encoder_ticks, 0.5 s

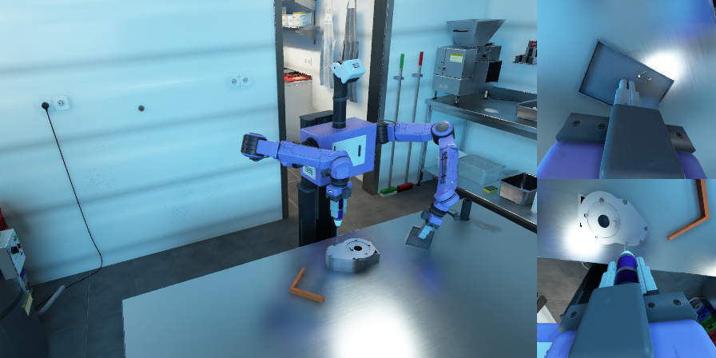R joints 155 63 34 126 -37 -97 64, 400 -270 228, 0 1 -100, 22 -98 -1, 35. L joints 103 33 49 91 -35 -66 -79, 480 135 19, -23 -25 -94, -73 68 -1, 2. Torso joints 700. Base. Camera 1367 -1051 964, -81 41 -43, 47 88 -5
3807,2761,2439,3478,1623,948,2779,35,3221,2421,2603,3078,1647,1296,1153,2,700,0,0,2048

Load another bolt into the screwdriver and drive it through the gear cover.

3818,2777,2426,3496,1614,945,2788,25,3220,2421,2603,3078,1646,1297,1151,0,700,0,0,2048
